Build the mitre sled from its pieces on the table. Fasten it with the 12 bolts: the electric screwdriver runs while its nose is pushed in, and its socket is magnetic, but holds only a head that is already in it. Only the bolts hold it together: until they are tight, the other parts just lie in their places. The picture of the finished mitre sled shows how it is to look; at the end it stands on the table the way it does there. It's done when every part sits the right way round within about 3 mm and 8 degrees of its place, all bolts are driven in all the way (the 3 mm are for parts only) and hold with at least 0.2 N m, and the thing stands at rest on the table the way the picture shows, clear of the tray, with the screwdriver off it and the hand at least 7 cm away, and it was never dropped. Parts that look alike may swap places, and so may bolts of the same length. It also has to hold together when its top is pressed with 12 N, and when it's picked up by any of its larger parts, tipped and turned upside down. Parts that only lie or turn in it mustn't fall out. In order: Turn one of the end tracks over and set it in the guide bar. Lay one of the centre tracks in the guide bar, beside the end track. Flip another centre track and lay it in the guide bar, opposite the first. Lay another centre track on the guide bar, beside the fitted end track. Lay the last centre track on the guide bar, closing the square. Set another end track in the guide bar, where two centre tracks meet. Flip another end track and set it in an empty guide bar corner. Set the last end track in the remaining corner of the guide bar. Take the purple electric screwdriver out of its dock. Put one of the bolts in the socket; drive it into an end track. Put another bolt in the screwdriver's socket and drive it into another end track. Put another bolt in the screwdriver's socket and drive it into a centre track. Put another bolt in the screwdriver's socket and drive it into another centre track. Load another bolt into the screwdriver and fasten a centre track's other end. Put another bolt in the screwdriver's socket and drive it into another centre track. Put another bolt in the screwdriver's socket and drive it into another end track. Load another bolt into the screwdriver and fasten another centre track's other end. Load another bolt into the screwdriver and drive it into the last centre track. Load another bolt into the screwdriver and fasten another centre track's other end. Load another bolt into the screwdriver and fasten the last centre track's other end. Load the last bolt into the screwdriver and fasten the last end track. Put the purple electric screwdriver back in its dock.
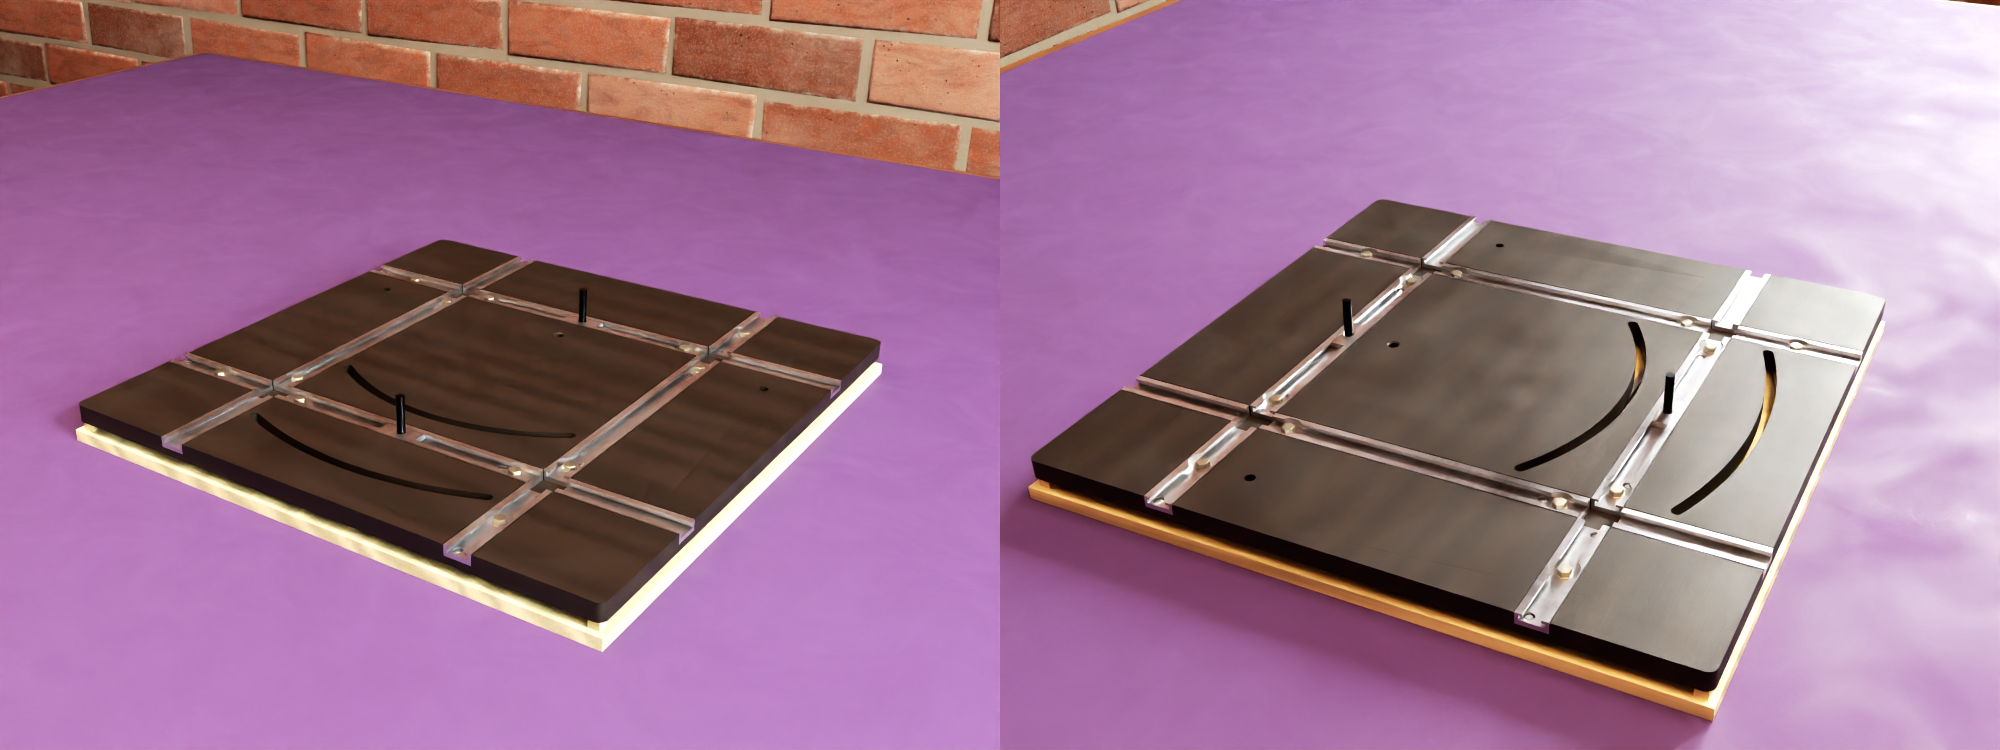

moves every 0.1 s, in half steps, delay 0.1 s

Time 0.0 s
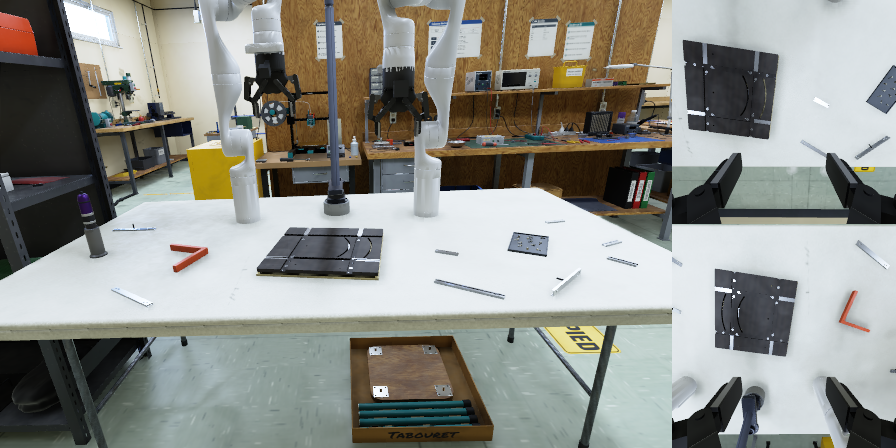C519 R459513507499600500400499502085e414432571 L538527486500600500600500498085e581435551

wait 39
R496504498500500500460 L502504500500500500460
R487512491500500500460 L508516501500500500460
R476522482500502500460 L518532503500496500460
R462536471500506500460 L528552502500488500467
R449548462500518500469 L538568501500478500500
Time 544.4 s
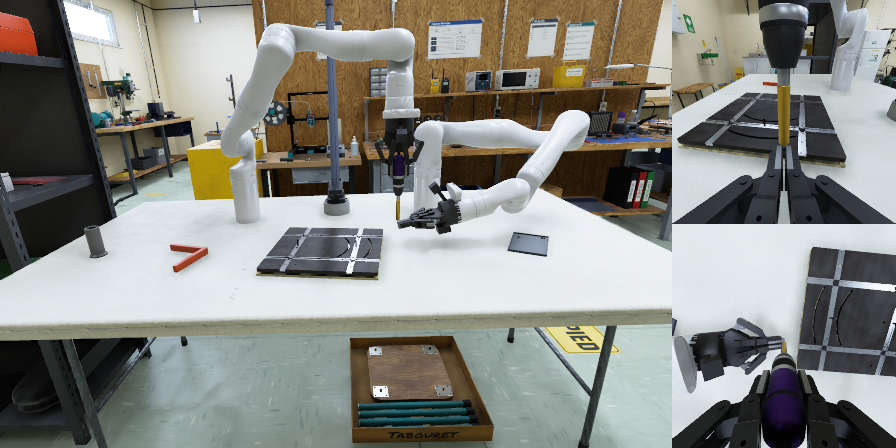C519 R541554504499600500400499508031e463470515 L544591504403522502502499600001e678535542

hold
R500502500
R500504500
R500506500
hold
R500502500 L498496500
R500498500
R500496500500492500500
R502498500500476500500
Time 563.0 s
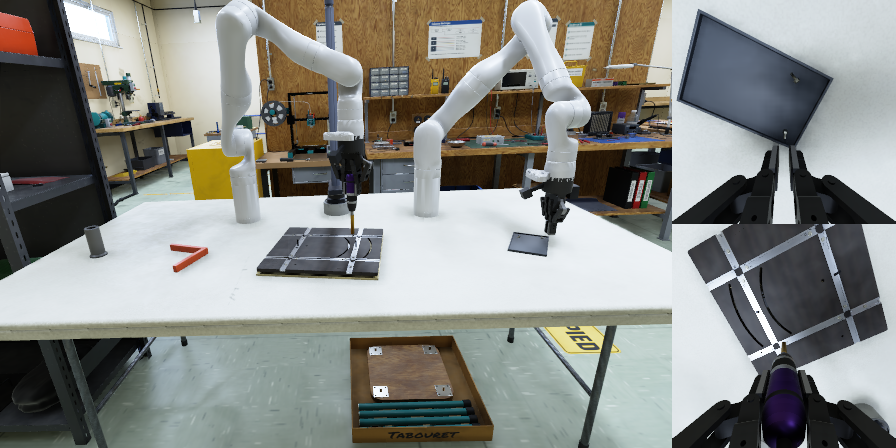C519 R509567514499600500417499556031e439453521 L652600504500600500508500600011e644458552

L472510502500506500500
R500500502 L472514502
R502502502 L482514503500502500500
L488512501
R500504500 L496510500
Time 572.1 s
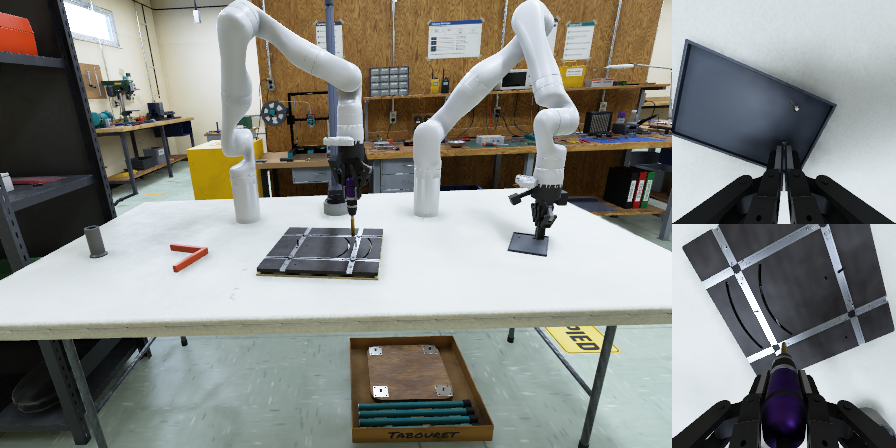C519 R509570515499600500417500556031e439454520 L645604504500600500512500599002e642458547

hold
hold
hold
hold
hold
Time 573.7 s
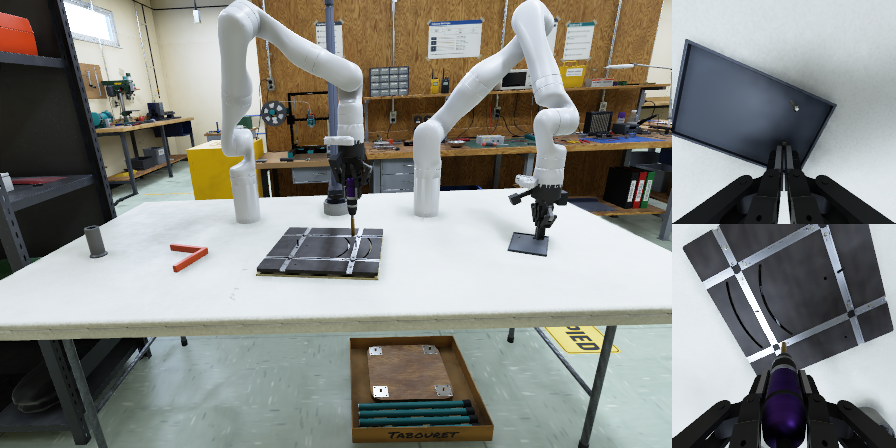C519 R509570515499600500417499556031e440454520 L645604504500600500512500599001e642458547

R496514500
hold
hold
hold
hold
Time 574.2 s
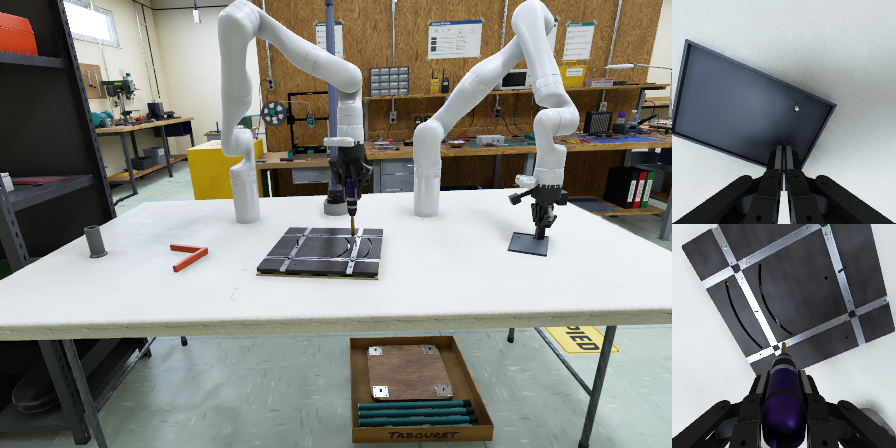C519 R509571515499600500417500556031e440454520 L645604504500600500512500599001e642458547

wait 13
R496506500 L498494500
R498500500 L496480500
R500496500 L490462501
R500492500 L478442500500500502500
R500486500 L454438500501498510500
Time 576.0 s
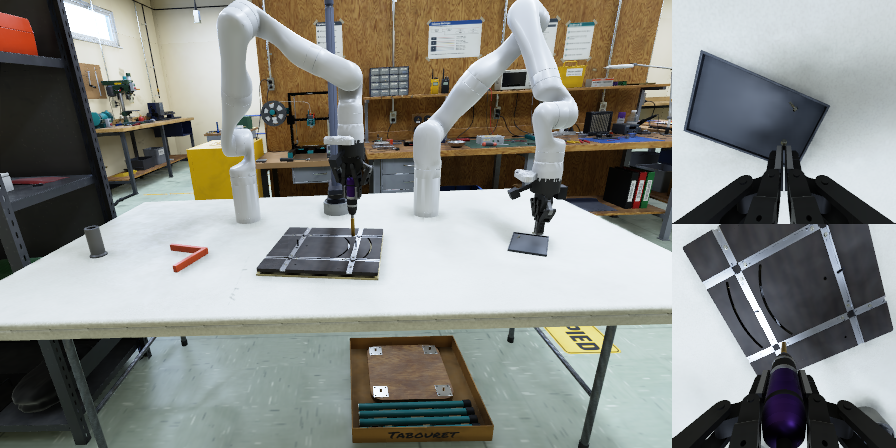C519 R509570515499600500417499556031e439454520 L643598505500600500512500599001e640456550

R500472500 L424450500500498526500
R504452498 L400472500501496540500
R510432497 L390486499502496548500
R523418492 L385496497502496552500
R549420484 L385500497502496554500
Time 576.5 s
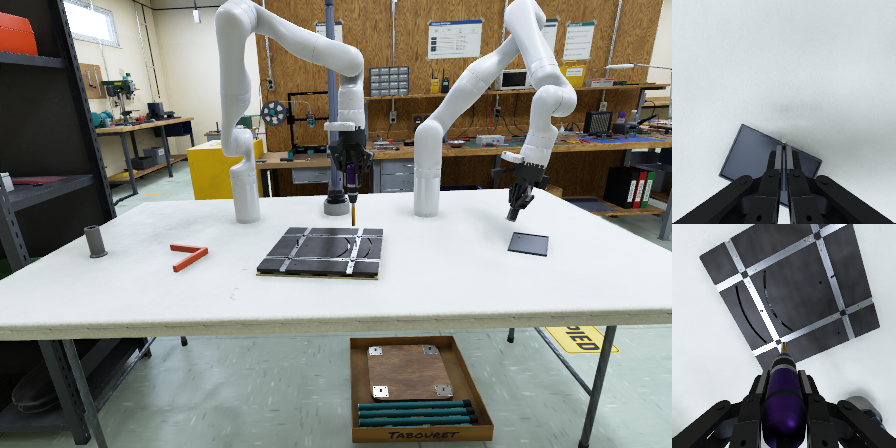C519 R510561514499600500417499556031e438452523 L623589504477597500510502600001e642454559

R572440476 L385500497502496554500
R592466470 L383498497502496554500
R596490468 L382498500502496554500
R590502469 L384498499504498554500
R572506474e567548487 L386496499504498552500
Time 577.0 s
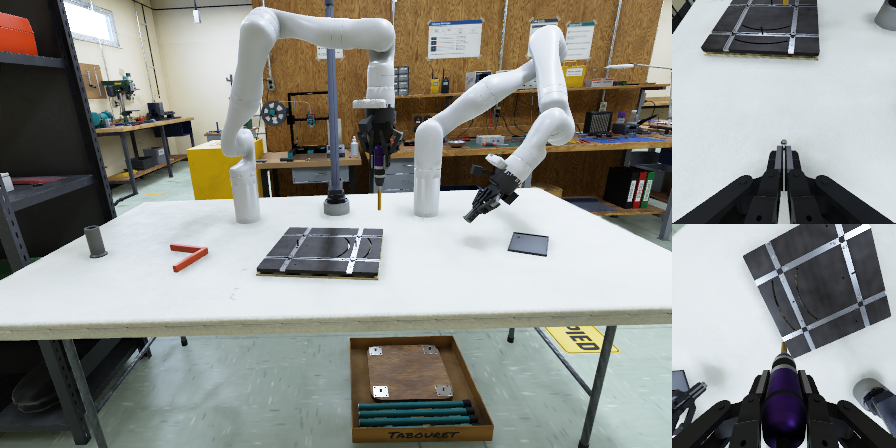C519 R531547507498600501417498556031e453459521 L590588504432573501505503600001e661474559

R551508482 L386496499504496552500
R529510490 L386498499504496552500
R516508495 L386500499504498552500
R506506498 L390506499504498548500
R502506500 L404516500503498534500
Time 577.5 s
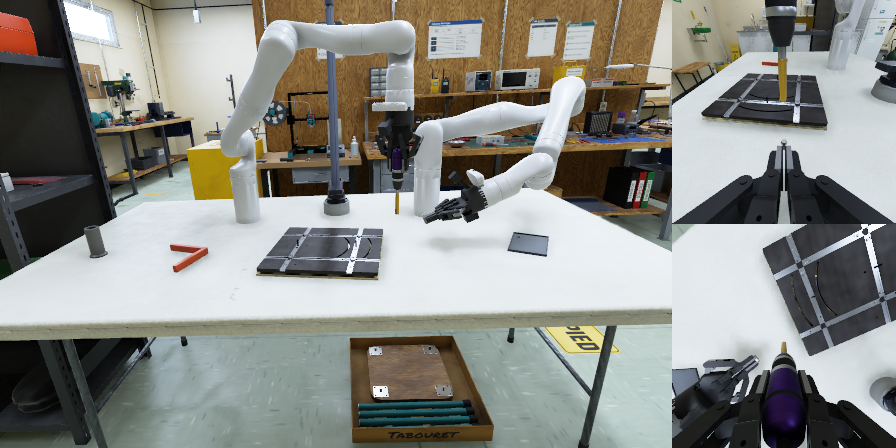C519 R541549504499600500417499556031e464468519 L560587504406535503503500600001e677511551

L422522500502498520500
L442514503501498510500
R500498500 L464506503
L484502501
hold
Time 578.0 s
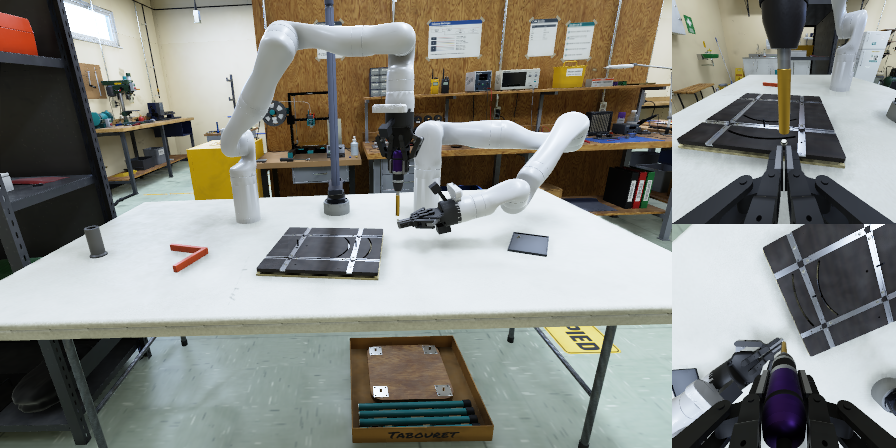C519 R541550504499600500417499556031e464468519 L544591504402522502502500600001e678536543

hold
hold
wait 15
R500500500500494500500
R498504500500482500500
R498508500500474500500
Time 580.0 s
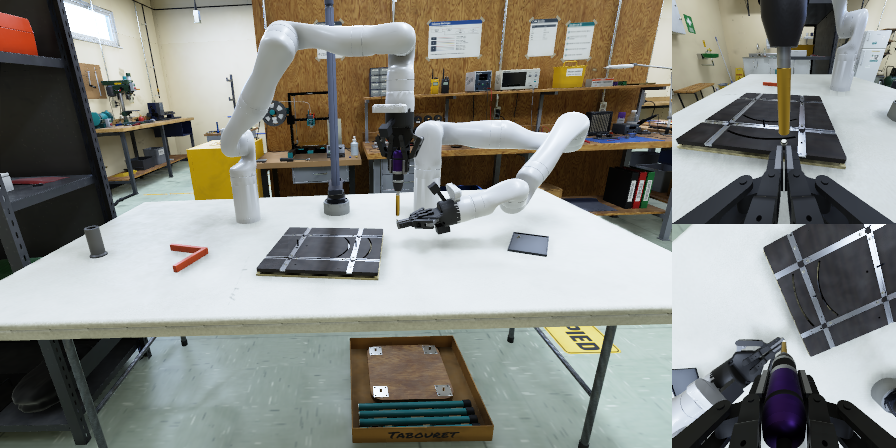C519 R541550504499600500416499555031e464468519 L544591504402522502502499600001e678536543

R498508500500470498500
R500506500500472498500
R500504500500476500500
R500504500500484500500
R500502500500492500500
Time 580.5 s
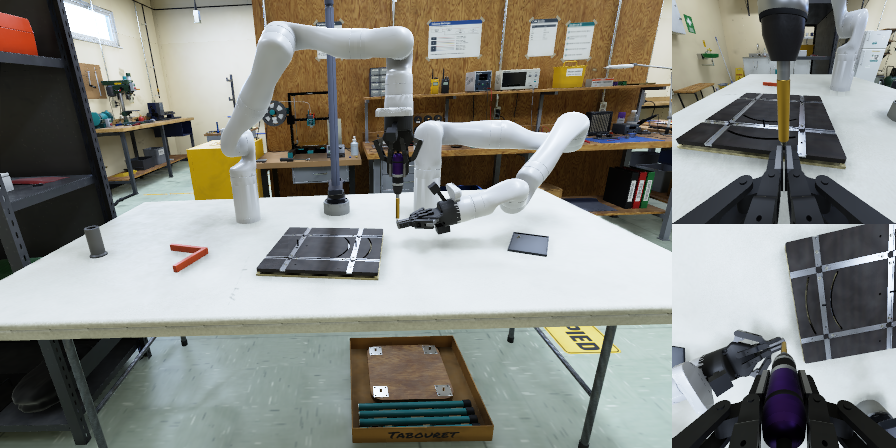C519 R541552504500600500406500535031e463469517 L544591504402522502502499600001e678536543

hold
R500502500
hold
R500502500
L500498500
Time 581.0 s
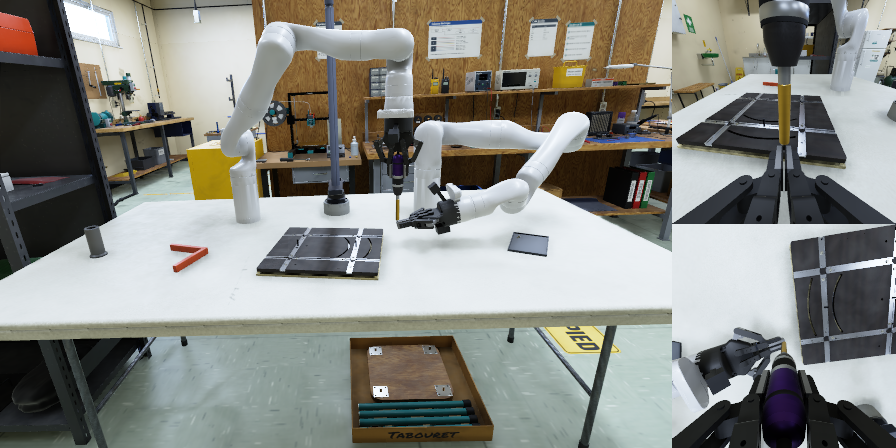C519 R541553504499600500404500530031e463469516 L544591504402522502502499600001e678536543

R500500498
R500502498
R500506500
R498508500
hold
R498502500
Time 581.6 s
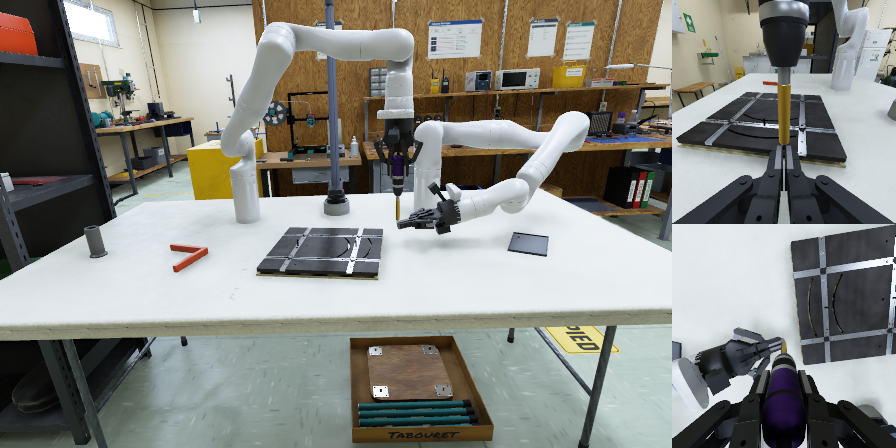C519 R541554504499600500404500530031e463469516 L544591504403523502502499600001e678536542

R500498500
R500498500500490500500
R500500500500474500500
R500502500500474500500
R500506500500486500500
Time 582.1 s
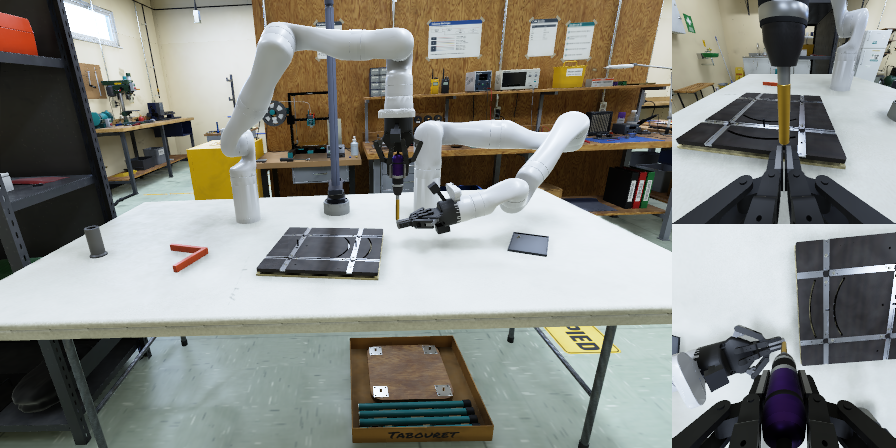C519 R541553504500600500402500521031e463469516 L544591504403522502502499600001e678536543

R500508500
hold
R500504500
R500498500
R500498500500492500500
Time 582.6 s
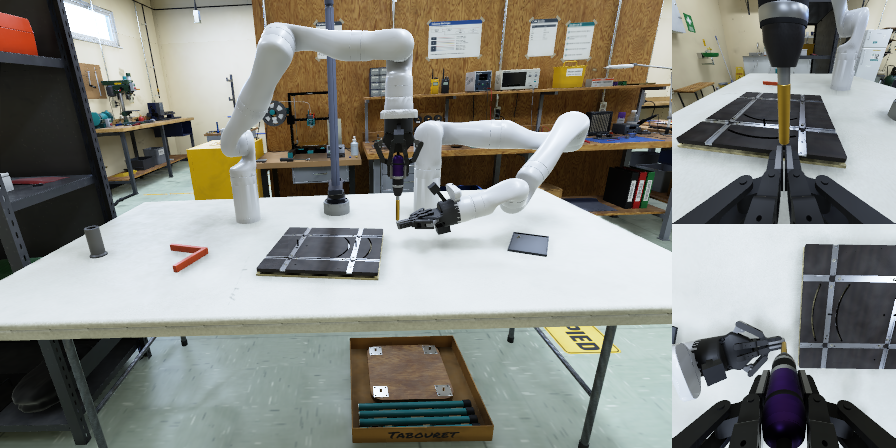C519 R541554504500600500401500515031e463470515 L544591504403523502502499600001e678536542

R500498500498476500500
R500502500500474500500
R500506500500486500500
R500508500
hold
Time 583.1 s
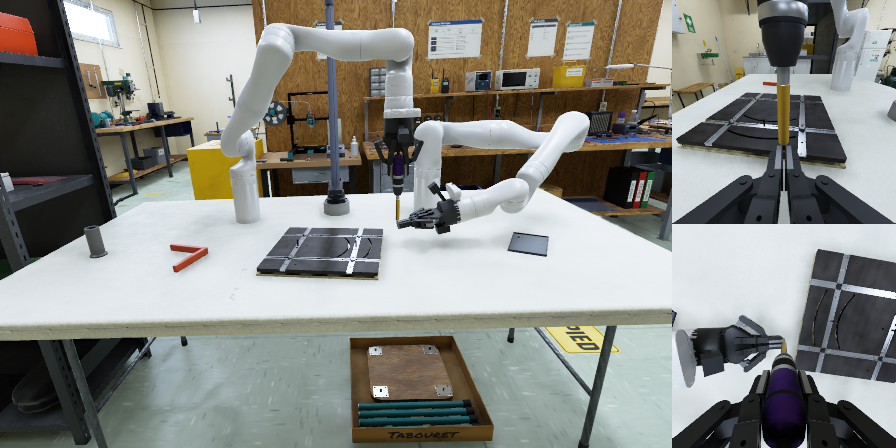C519 R541553504500600500400500501031e463470515 L544591504403522502502499600001e678536542

R500502500
R500498500
R500496500500492500500
R502498500500476500500
R502502500500474500500
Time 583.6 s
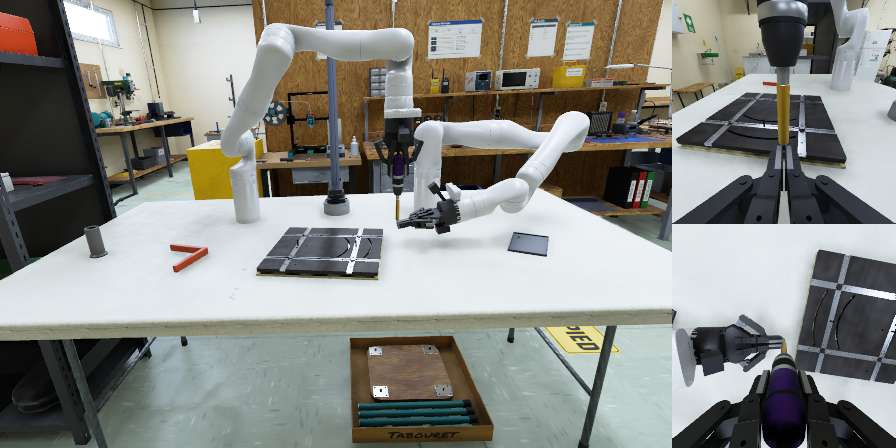C519 R541553504499600500400499498031e463470515 L544591504403522502502499600001e678536542

R500506502500486500500
R498508502
hold
hold
R500502500
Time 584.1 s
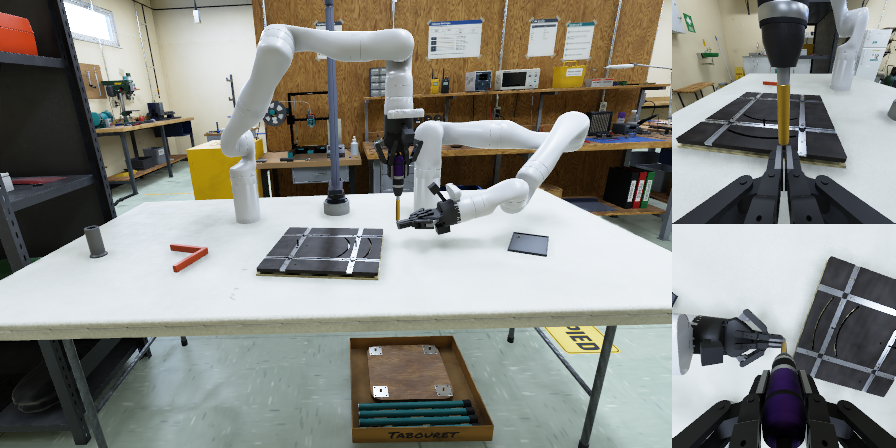C519 R541554504500600499401500486031e463471514 L544591504403523502502499600001e678536542

R500500500
hold
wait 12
R500500502
R500498502500496500500
R500498502500486500500
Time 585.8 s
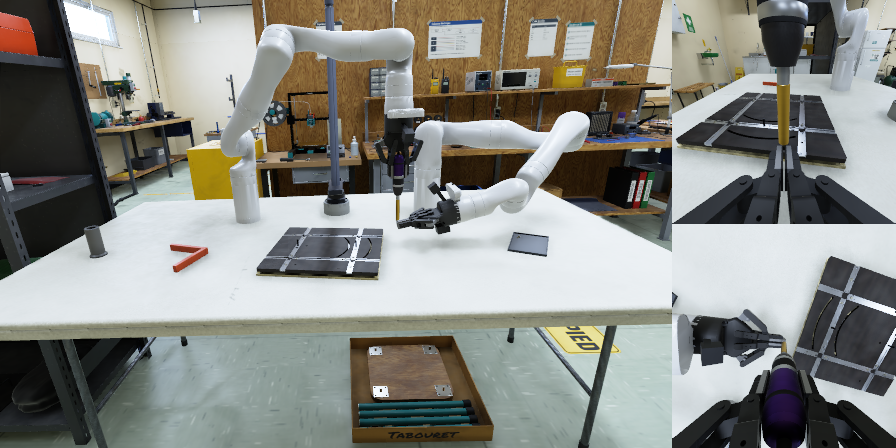C519 R541553504499600500401499486031e463471514 L544591504403522502502499600001e678536542

R500500500500480500500e499508490
R500504500500486500500
R500508500
hold
R498504500
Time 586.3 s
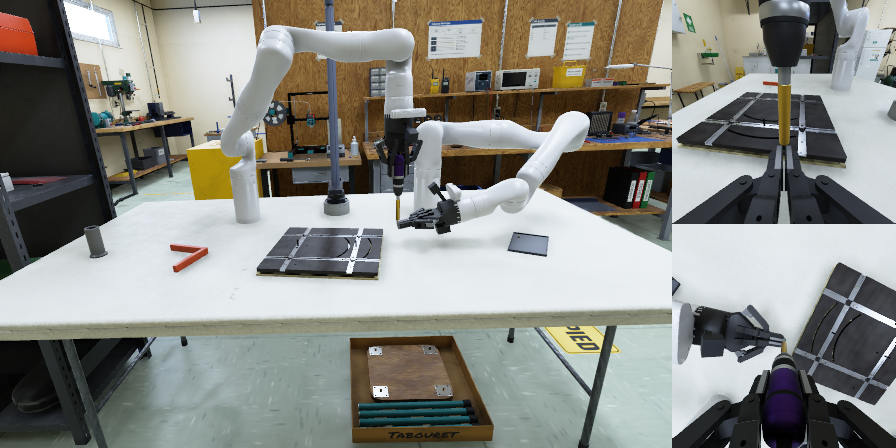C519 R541554504500600499403500476031e463472513 L544591504403523502502499600001e678536542

R500500500
R500496500500496500500
R502498500500480500500
R500500500500472500500
R500506498500482500500
R500508498
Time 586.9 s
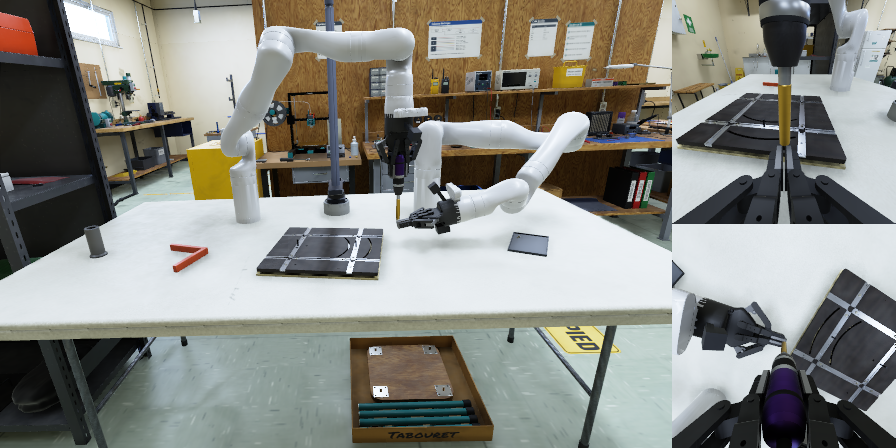C519 R541553504500600499407499464031e463473512 L544591504402522502502499600001e678536543

R500508500
R500504500
R500500500
R500496500500496500500
R500498500500480500500
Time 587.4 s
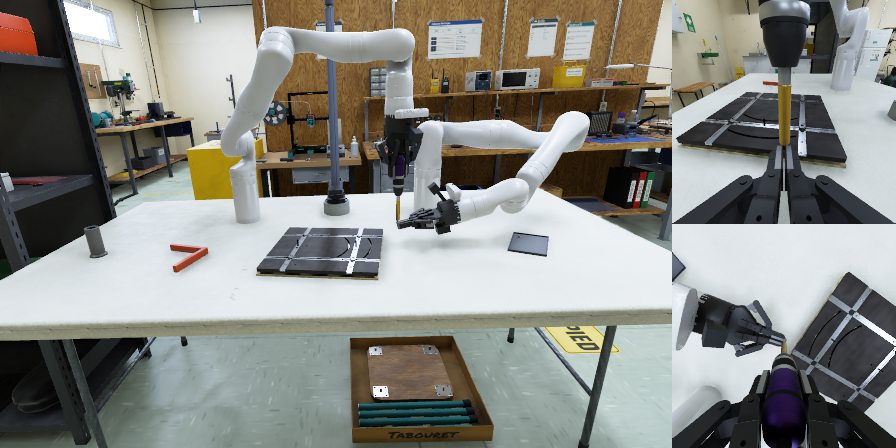C519 R541554504500600500408499462031e463473512 L544591504403523502502499600001e678536542

R500500500500472500500
R500506500500482500500
R500508500
hold
hold
